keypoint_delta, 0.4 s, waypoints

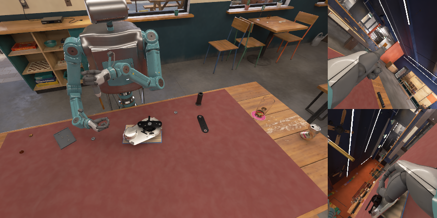R -319 706 598, 92 -15 36, 36 -5 -93, 0, tips 18 41 105, 19 54 107, 7 45 63. L -386 397 588, -98 -8 -20, -21 4 98, 0, tips 65 -95 79, 22 -38 73, 5 -36 70. Base. Camera 850, 0 71 70, 100 -1 0

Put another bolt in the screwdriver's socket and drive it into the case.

R500500499499500502500500502t501504498i501496498m500500500 L500507500500501501499501501t498499500i500499495m500497494
